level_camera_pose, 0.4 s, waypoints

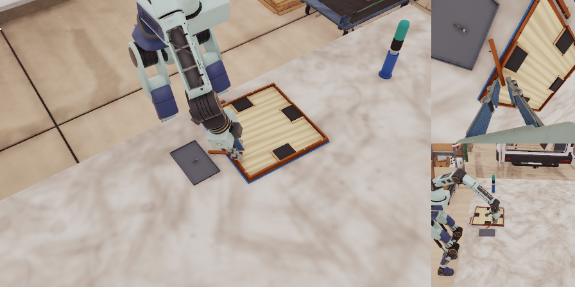R 57 1052 821, 32 92 20, 20 -28 94, 20. Base. Camera 1099, -1 78 63, 100 1 0
R514763455532592520520472594020 B500500500

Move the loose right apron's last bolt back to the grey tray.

R514763455532592520520473594015
